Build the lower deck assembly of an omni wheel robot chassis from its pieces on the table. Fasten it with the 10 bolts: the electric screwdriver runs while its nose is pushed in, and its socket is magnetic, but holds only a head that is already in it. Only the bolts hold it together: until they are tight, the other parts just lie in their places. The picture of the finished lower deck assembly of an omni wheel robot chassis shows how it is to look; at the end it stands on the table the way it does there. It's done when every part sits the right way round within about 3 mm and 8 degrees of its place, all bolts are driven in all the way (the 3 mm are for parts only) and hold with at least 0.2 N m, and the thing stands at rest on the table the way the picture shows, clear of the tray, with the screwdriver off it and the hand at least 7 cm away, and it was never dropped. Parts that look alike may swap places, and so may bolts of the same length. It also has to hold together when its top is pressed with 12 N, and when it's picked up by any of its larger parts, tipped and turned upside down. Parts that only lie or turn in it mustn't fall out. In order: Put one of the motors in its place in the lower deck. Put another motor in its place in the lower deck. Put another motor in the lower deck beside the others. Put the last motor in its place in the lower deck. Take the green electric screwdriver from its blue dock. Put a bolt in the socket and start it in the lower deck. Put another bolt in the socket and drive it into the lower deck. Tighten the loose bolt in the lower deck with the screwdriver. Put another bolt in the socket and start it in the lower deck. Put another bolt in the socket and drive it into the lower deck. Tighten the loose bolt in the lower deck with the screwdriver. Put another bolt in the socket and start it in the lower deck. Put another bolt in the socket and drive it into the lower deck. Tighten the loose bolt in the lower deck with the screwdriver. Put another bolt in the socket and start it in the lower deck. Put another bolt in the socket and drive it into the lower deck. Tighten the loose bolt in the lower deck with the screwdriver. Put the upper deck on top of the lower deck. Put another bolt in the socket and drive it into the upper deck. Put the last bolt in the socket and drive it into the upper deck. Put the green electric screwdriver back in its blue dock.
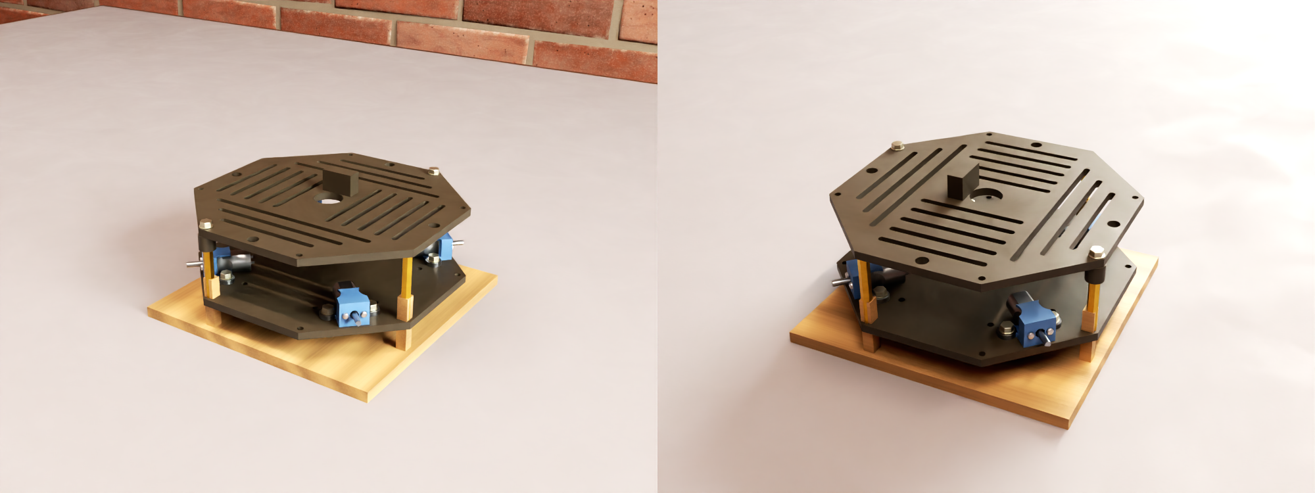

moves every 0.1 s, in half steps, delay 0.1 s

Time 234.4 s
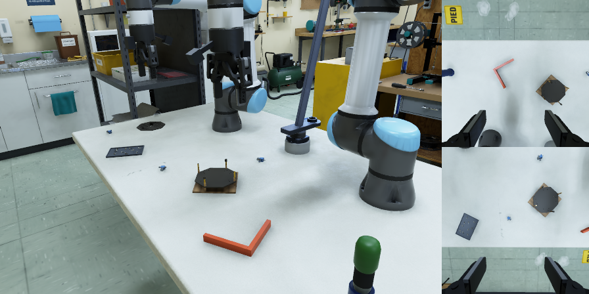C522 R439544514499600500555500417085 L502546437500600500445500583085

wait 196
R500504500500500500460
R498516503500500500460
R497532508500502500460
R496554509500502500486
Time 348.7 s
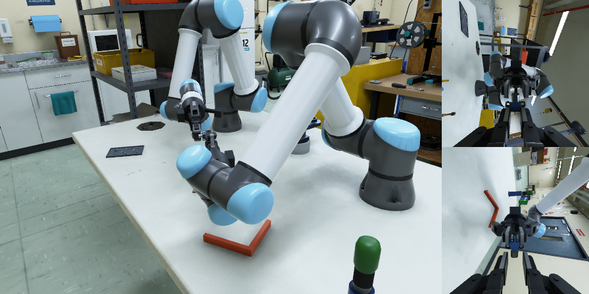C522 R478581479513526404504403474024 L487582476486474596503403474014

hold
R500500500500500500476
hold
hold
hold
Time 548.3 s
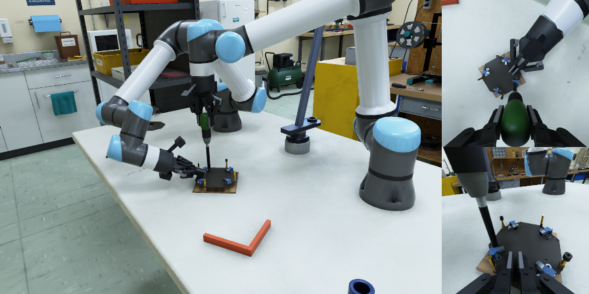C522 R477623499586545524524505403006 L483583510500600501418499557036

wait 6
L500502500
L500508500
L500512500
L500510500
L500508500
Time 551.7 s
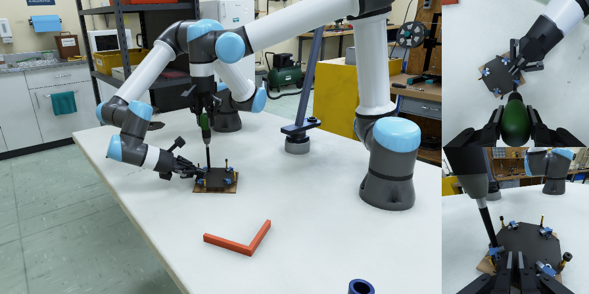C522 R477623499586545523524505403006 L483583510500600501418500557036

hold
hold
hold
hold
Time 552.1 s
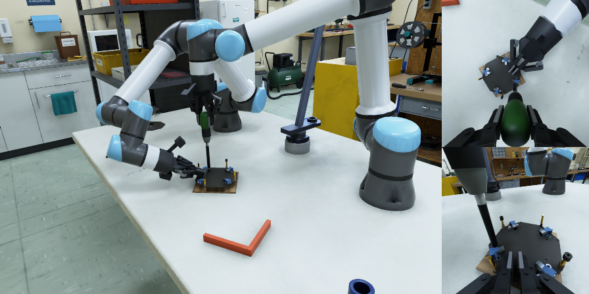C522 R477623499586545523524505403006 L483582510500600501418500557036

hold
hold
hold
hold
hold
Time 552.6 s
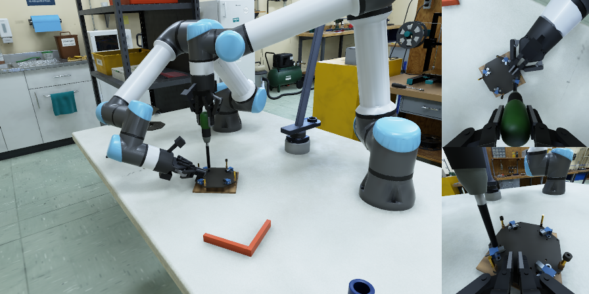C522 R477623499586545523524505403006 L483582510500600501418500557036

hold
hold
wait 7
R500508500 L500496500
R500496500 L500484500
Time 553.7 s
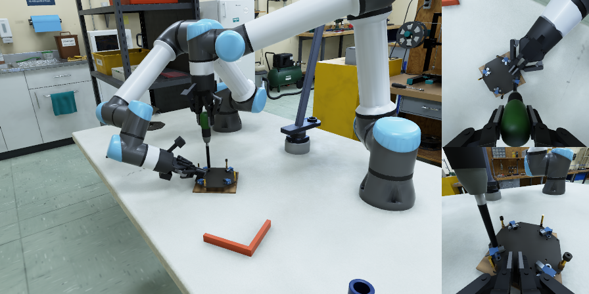C522 R477623498586545523524505403006 L483582510500600501418500557036

R496480499 L500468500
R479464495 L500446500
R459458493 L498430499
R442466503499498504500 L493434500500494500500
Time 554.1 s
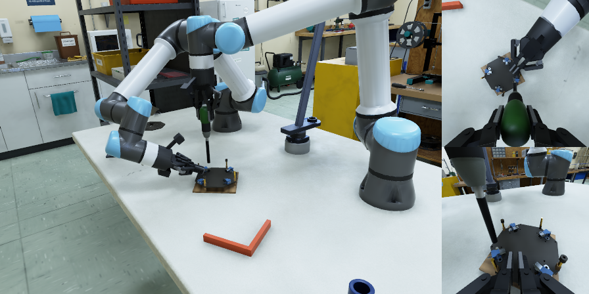C522 R474617498585546524524505403006 L483573510500600501418499557036

R434478518498496510500 L485454497498484499500
R428488540495492521500 L469474493498468499500
R426498561494488530500 L455488488500454500500
R425504570493486531500 L446496487500444500500
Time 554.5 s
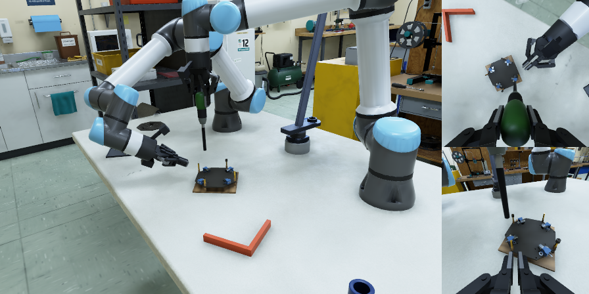C522 R459613504578557525527505404006 L478564509500600500409500541036

R425504570492486533500 L441496486500440500500
R426504568490486535500 L441496486500440500500
R426504568489486534500 L440496488500440500500
R426504571487486532500 L442496489499442502500
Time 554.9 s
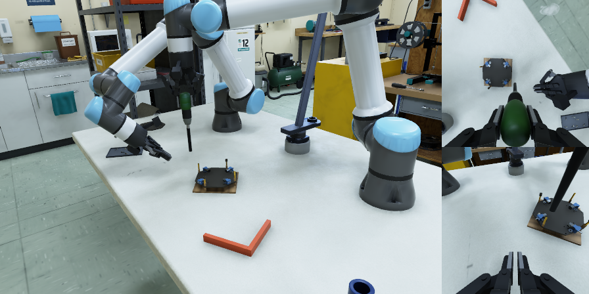C522 R440614521558577527536506407006 L464564505501600500400501491036

R425504572487486532500 L443496487499442502500
R425504570487486532500 L449500486500450503500
R426504568486486531500 L459508489502464501500
R426504568484484533500 L469514493500480500500
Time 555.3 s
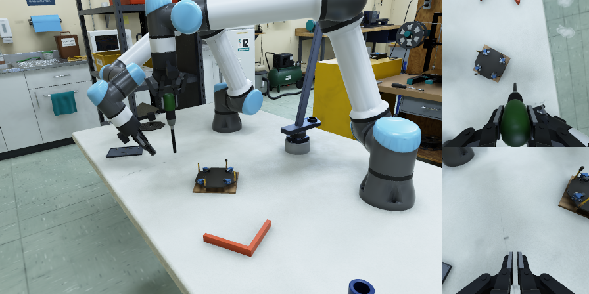C522 R424615537536590523543505410006 L452564503500600500411500455036

R426504568483484532500 L479520495
R423504568481486531500 L490514498
R422502567482486529500
R424502567482484529500
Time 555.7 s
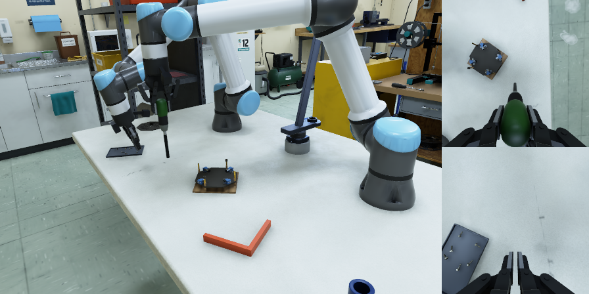C522 R409616550516598514551503414006 L450567502500600500412500452036

R426502568479484530500 L500498500
R426502568479484530500
R427502566479486527500
R428502565477486526500
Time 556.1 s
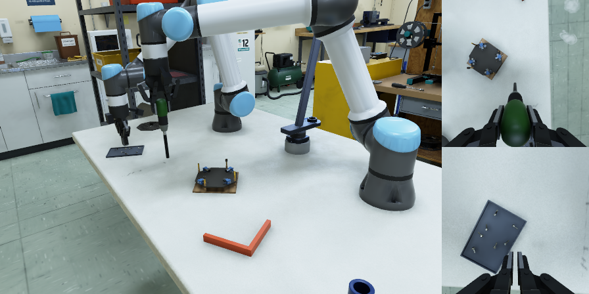C522 R392616565495600499560502420006 L450567502500600500412500452036

R434504559481486523500
R450510548485490519500
R466518532489492512500
R483526515494496508500
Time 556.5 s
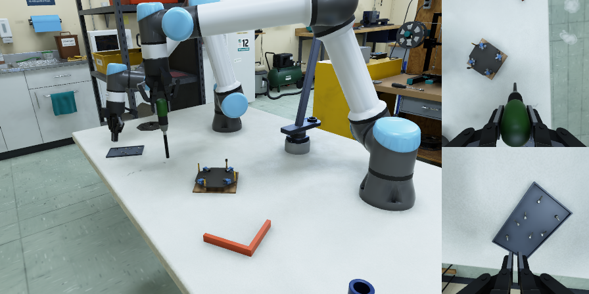C522 R380617576482597485566501425006 L450567502500600500412500453036

R495532504
R500520500
R500506500500500500500
hold
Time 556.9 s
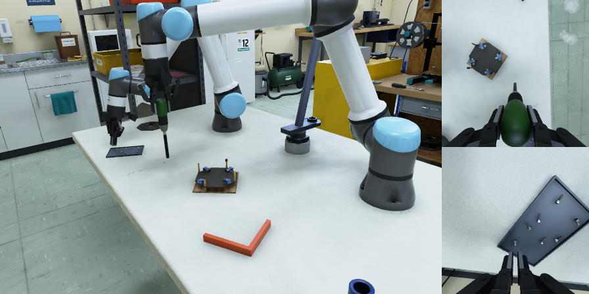C522 R378622577480597483567501426006 L450567502500600500412500453036

L500498500
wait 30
R500502500
R500506500
R500508500
R500510500
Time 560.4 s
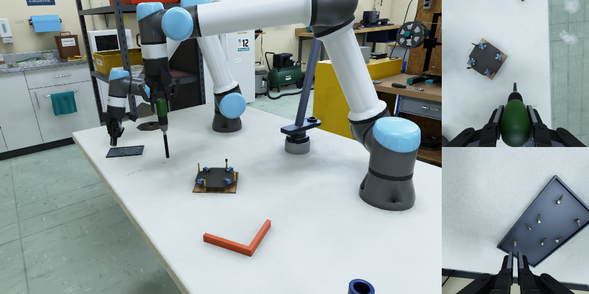C522 R378623577480597483567501426006 L450567502500600500412500453036

R500510500
R499510502
R499510502
R500510500
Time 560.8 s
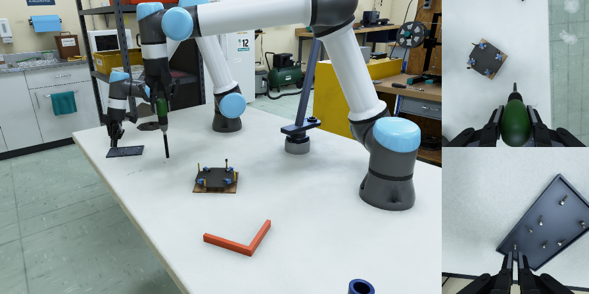C522 R378625578480597483567501426006 L450567502500600500412500453036

R501510498
R501510498
R500510500
hold
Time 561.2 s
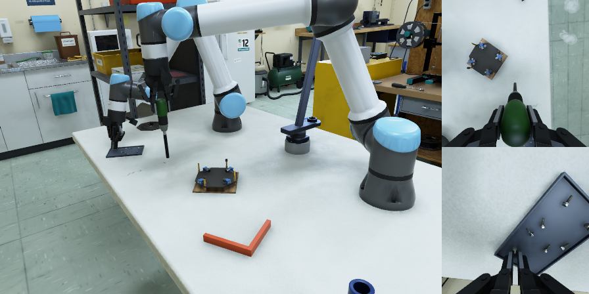C522 R378627577480597483567501426006 L450567502500600500412500453036

R500504500
R500500500
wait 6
R500500500500500500494
hold
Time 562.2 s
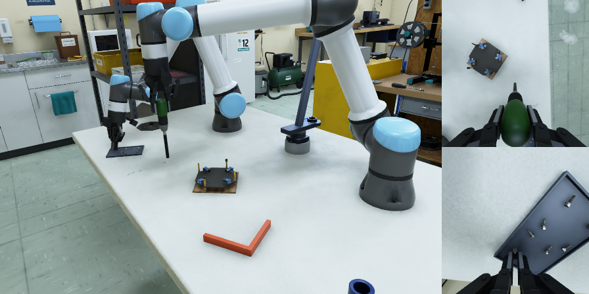C522 R378628577480597483567501426006 L450567502500600500412500453036

hold
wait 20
R500498500
R500486500
R501470498
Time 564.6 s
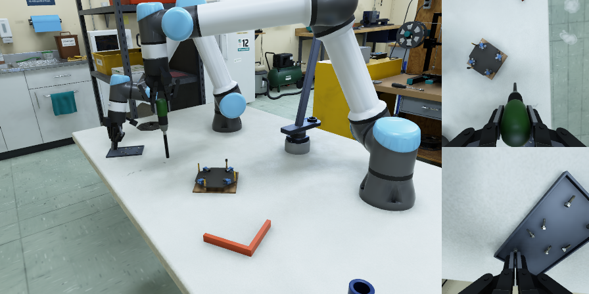C522 R378627577480597483567501426002 L450567502500600500412500453036

R504450491
R512442479502502497500
R524456466510508490500
R534476451516514480500
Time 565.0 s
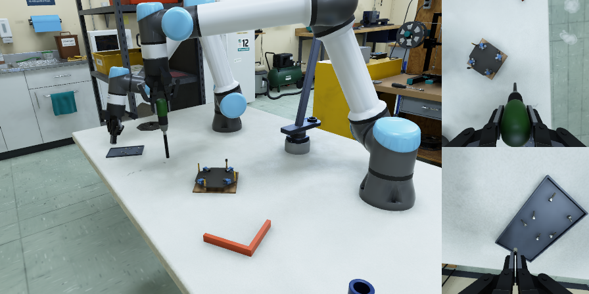C522 R380617574481597485566501425002 L450567502500600500412500453036

R546492434522522472500
R554498423525528464500
R557500418527528458500
R555498417524528456500
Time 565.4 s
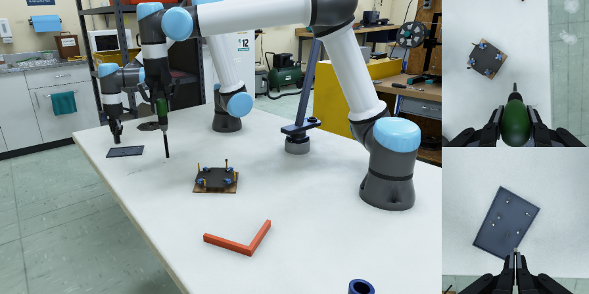C522 R391615559503600503552501414002 L450567502500600500412500453036

R557498415520530453500
R557498415519530452500
R558500413515530450500
R558500413513532450500
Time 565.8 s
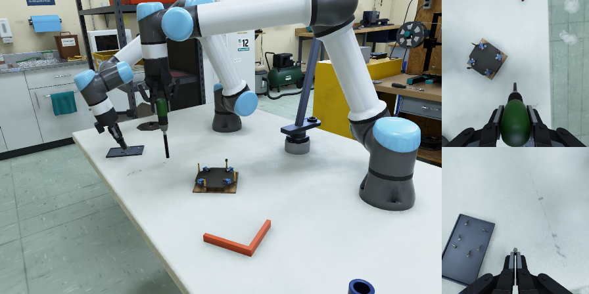C522 R403614540537592514532501405002 L450567502500600500412500453036

R561502413508532450500
R558500413507532449500
R555500414505532447500
R552498414501530450500
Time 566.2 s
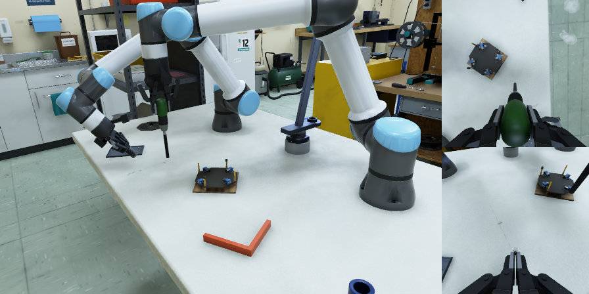C522 R416614521570571508510501400002 L450567502500600500412500453036

R545498424498528454500
R536502437496524463500
R523512460495516475500
R515518479498510486500
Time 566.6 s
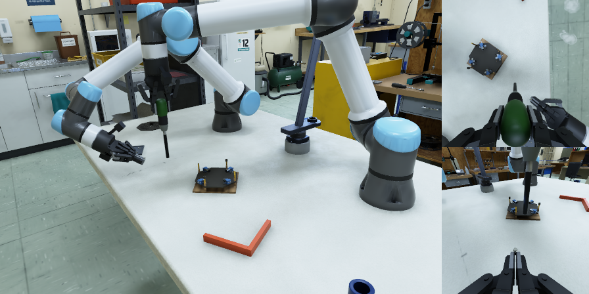C522 R427614506588546493492501400002 L450567502500600500412500453036

R527516489497506493500
R545510495
R562504492
R572502491
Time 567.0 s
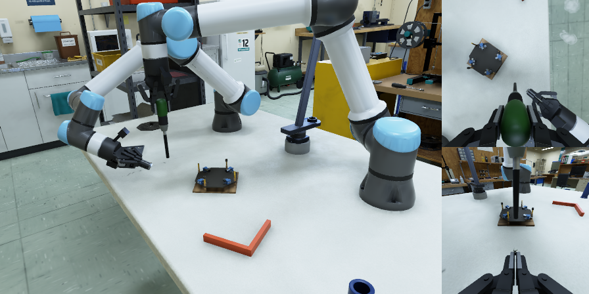C522 R434617504590543490489500401002 L450567502500600500412500453036

R561500493
R539500496
R519500497
hold
